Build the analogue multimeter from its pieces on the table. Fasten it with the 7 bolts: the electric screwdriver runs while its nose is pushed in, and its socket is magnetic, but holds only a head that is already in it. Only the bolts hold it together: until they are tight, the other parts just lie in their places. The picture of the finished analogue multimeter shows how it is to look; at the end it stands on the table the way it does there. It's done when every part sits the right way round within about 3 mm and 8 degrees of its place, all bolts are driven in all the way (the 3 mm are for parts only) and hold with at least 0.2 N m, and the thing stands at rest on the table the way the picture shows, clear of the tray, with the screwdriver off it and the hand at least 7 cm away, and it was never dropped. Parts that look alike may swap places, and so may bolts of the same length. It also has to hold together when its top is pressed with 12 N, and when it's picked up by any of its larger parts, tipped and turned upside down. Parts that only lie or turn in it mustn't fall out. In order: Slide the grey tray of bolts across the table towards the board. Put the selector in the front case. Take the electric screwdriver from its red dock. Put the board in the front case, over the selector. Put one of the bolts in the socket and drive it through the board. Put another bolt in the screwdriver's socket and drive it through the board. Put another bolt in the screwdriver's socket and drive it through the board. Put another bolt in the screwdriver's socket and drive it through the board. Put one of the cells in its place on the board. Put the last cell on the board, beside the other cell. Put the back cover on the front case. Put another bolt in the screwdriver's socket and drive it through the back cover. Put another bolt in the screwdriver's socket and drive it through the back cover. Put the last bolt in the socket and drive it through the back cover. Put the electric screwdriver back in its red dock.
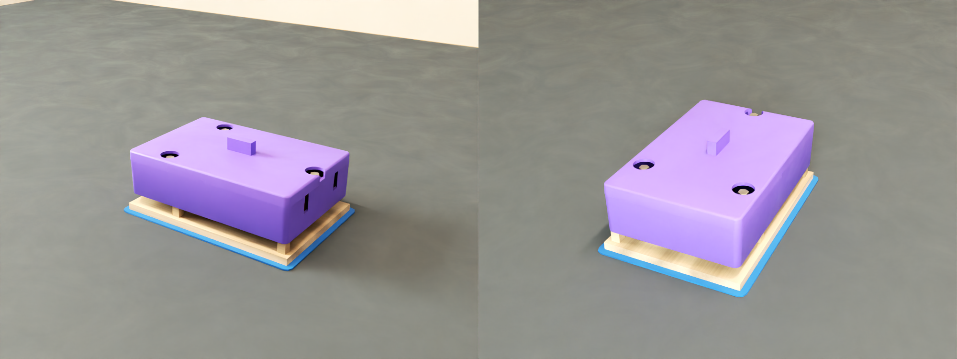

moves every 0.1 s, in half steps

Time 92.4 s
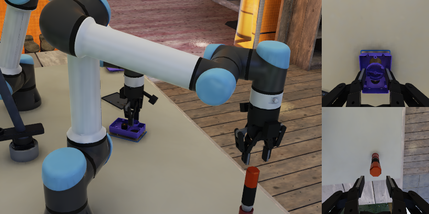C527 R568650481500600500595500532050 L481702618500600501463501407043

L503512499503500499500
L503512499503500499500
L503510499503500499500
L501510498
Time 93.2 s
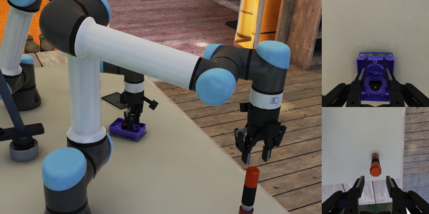C527 R568650481500600500595500532050 L482707618501600504463504407043

L503510499
L503510499
L500508500
L500506500
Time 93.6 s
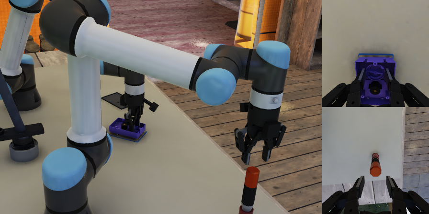C527 R568650481500600500595500532050 L482708618501600504463504407043

L500508500
L500508500
L500510500
L500500500
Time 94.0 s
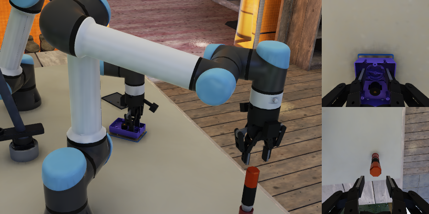C527 R568650481500600500595500532050 L482709618500600503463503407043

hold
hold
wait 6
L502502501
hold
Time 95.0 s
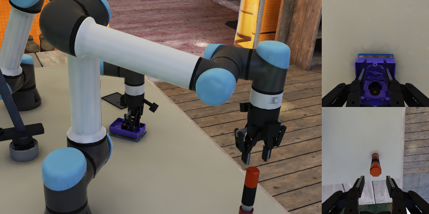C527 R568650481500600500595500532050 L482709618501600503463503407043

L501502503
L499502502501500498500
hold
hold
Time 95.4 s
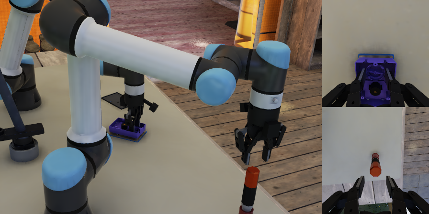C527 R568650481500600500595500532050 L482709618501600504463504407043

L498502499
hold
hold
L499502497
hold
L501502498
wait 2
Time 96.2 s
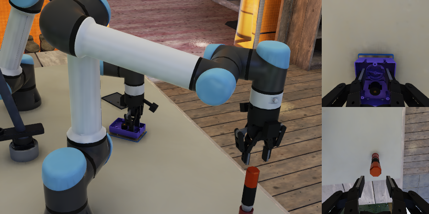C527 R568650481500600500595500532050 L482709618501600504463504407043

hold
L502502501
hold
hold
L500502500
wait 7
L500504500
hold
L500506500
L500508500
L500510500
hold
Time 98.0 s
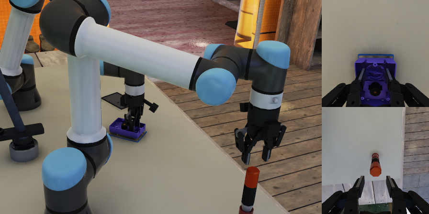C527 R568650481500600500595500532050 L482709618501600503463503407043

L500500500500500500500
hold
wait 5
L500500500501500498500
hold
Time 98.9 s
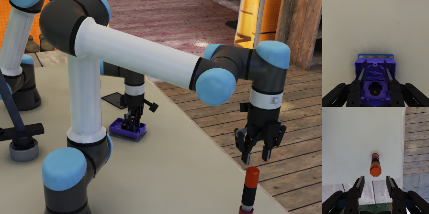C527 R568650481500600500595500532050 L482709618501600503463503407043

L499502502
hold
L497502501
hold
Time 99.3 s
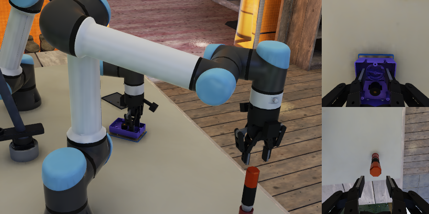C527 R568650481500600500595500532050 L482709618502600503463503407043

L498502499
hold
L499502497
hold
L501504498
L501502498
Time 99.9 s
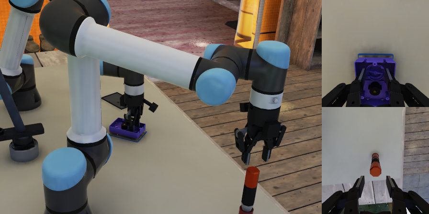C527 R568650481500600500595500532050 L482709618501600503463503407043

L503502499
hold
L502502501
hold
L501500503
hold
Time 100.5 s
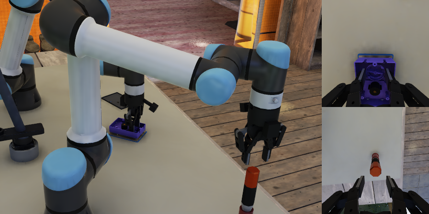C527 R568650481500600500595500532050 L482709618501600503463503407043

L499502502
L500502500
hold
L501502498
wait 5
L498504499
hold
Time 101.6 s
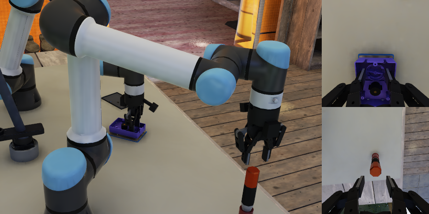C527 R568650481500600500595500532050 L482709618501600503463503407043

L499506497
L499508497
L499510497
hold
L500500500
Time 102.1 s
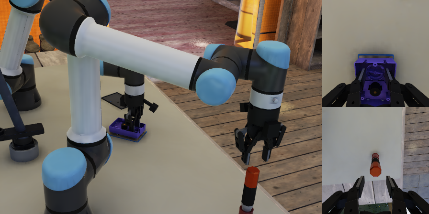C527 R568650481500600500595500532050 L482709618501600503463503407043

hold
L498500499
hold
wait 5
L496502498
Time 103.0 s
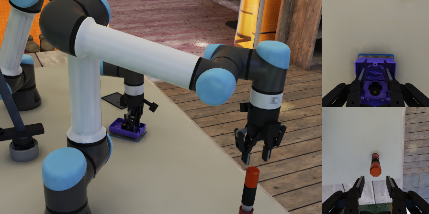C527 R568650481500600500595500532050 L482709618502600503463504407043

L497502497
hold
L499502497
hold
L501502498
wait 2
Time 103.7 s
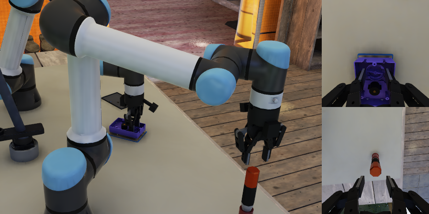C527 R568650481500600500595500532050 L482709617501600503463503407043

L502500501
hold
hold
L500502500
hold
hold
L498502499
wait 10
L500502500
L500504500
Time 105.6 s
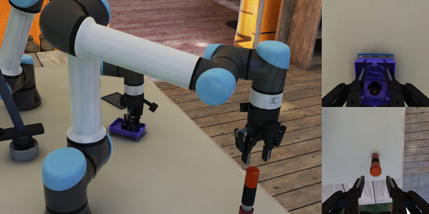C527 R568650481500600500595500532050 L482709618501600503463503407043

L500506500
L502508501
hold
L500500500
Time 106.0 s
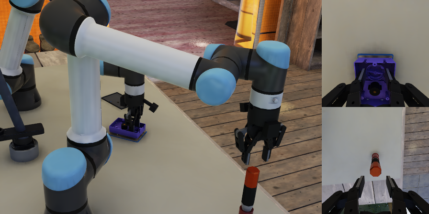C527 R568650481500600500595500532050 L482709618501600503463503407043

hold
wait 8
L501502498
L503502499
hold
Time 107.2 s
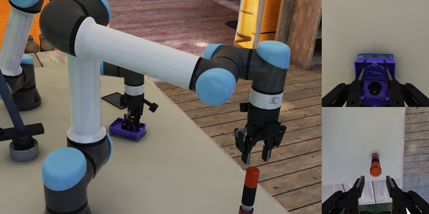C527 R568650481500600500595500532050 L482709618501600503463503407043

hold
L504500502
hold
L501502503
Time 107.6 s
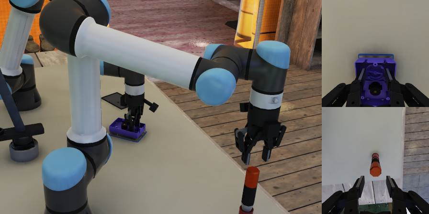C527 R568650481500600500595500532050 L482709618501600503463503407043

hold
L499500502
hold
L498502499
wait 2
L499502497
hold
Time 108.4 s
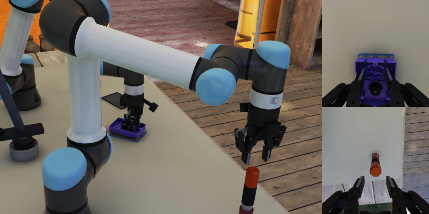C527 R568650481500600500595500532050 L482709618501600503463504407043

L500502496
L501502498
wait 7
L502502501
L501504503
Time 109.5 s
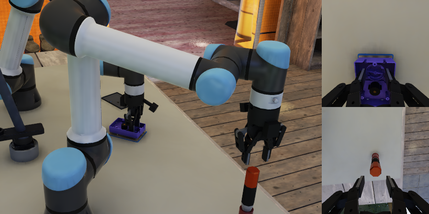C527 R568650481500600500595500532050 L482709618501600503463503407043

L501506503
hold
L501508503
L501510503
L500500500500500500500
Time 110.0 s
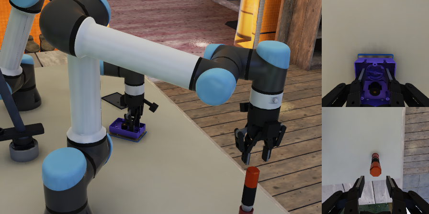C527 R568650481500600500595500532050 L482709618501600502463502407043

hold
L500500500503500499500
hold
hold
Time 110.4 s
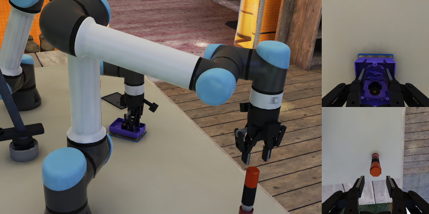C527 R568650481500600500595500532050 L482709618501600503463503407043

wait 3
L502502501
hold
hold
L502502501
hold
L501502503
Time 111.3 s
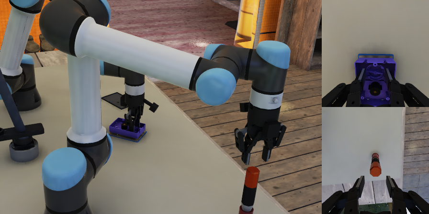C527 R568650481500600500595500532050 L482709618501600503463503407043

L501502503501500498500
L499500502
L499502502
L497502501
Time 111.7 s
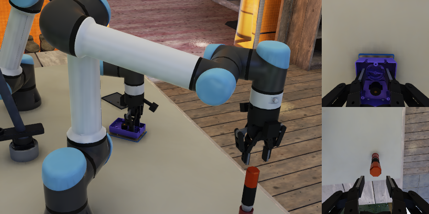C527 R568650481500600500595500532050 L482709618501600503463504407043

L498502499
hold
hold
L499502497
hold
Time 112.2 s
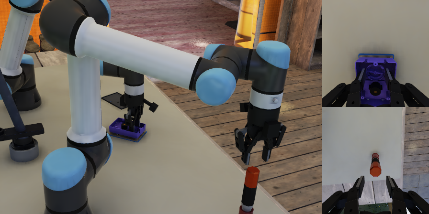C527 R568650481500600500595500532050 L482709618501600504463504407043

hold
L501502498
hold
hold
L500504500
hold
hold
L500502500
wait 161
L500504500
hold
L500506500
hold
L499506502
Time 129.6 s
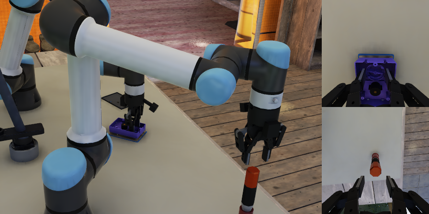C527 R568650481500600500595500532050 L482709618501600503463503407043

hold
hold
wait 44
L499504502497500501500
L499502502495500502500
